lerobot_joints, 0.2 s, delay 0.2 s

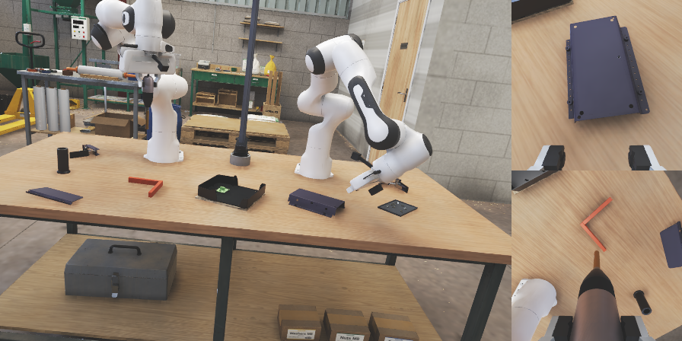R joints 67 -56 -48 141 -38 85 -8, 432 -335 384, 1 1 -100, 73 -69 0, 37. L joints 23 37 -45 114 48 87 2, 535 422 110, -36 -60 -72, -79 60 -11, 50. Camera 1781 45 527, -95 2 -30, -1 99 10
{"right_j1.pos": 67.2, "right_j2.pos": -55.6, "right_j3.pos": -48.1, "right_j4.pos": 140.5, "right_j5.pos": -38.0, "right_j6.pos": 84.5, "right_j7.pos": -7.6, "right_grip.pos": 46, "left_j1.pos": 23.4, "left_j2.pos": 37.2, "left_j3.pos": -44.7, "left_j4.pos": 114.2, "left_j5.pos": 48.3, "left_j6.pos": 87.2, "left_j7.pos": 1.6, "left_grip.pos": 63}

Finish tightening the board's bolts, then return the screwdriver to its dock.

{"right_j1.pos": 56.0, "right_j2.pos": -59.8, "right_j3.pos": -51.7, "right_j4.pos": 142.5, "right_j5.pos": -42.9, "right_j6.pos": 85.4, "right_j7.pos": -6.0, "right_grip.pos": 34, "left_j1.pos": 18.9, "left_j2.pos": 41.6, "left_j3.pos": -43.7, "left_j4.pos": 110.5, "left_j5.pos": 49.6, "left_j6.pos": 93.9, "left_j7.pos": 8.1, "left_grip.pos": 63}
